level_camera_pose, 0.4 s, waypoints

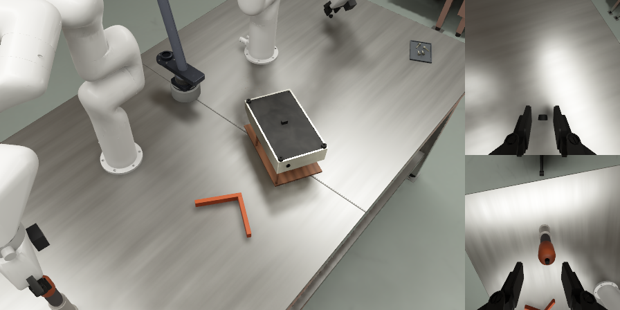R -381 819 351, 1 100 0, -63 0 78, 55. L 399 1020 1542, -24 87 43, 88 1 48, 32. Camera 1065, 0 79 62, 100 0 0
R405705338501600500437500578055 L600755635476587543588501548032

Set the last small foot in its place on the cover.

L598755638497600505588500548032
